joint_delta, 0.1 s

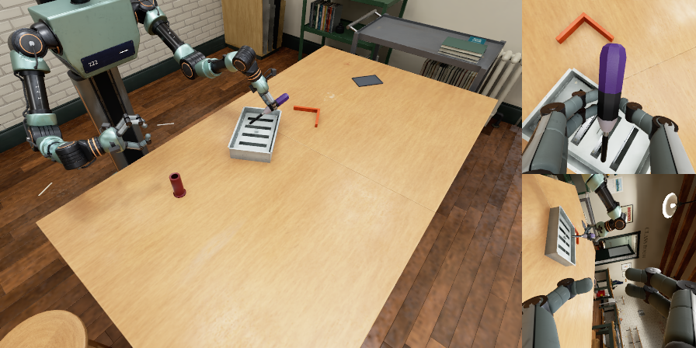R joints 19 24 93 108 -69 -60, 584 -155 275, 35 94 4, 11 -8 99, 40, tips 0 -29 129, 12 28 131, -12 28 131. L joints 50 3 67 -18 -97 146, 705 344 165, 31 35 -88, 87 -47 12, 24, tips 0 21 146, 12 -20 146, -12 -21 146. Torso joints 651. Base. Camera 1371 -516 877, -45 53 -72, 77 64 -1

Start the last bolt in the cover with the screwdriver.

R500500500501500500501t500500500i500500500m500500500 L468500550545554423485t500477490i500520492m500516495 B500500500
